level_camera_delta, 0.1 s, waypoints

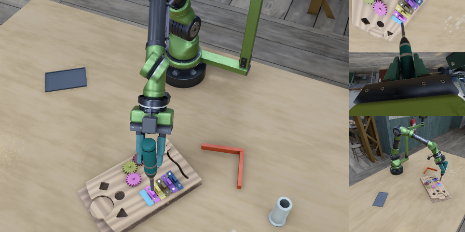R -58 767 491, -7 82 -56, 99 0 -12, 37. Camera 993, 0 78 63, 100 0 0

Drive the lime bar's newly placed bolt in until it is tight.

R499513501500500500463
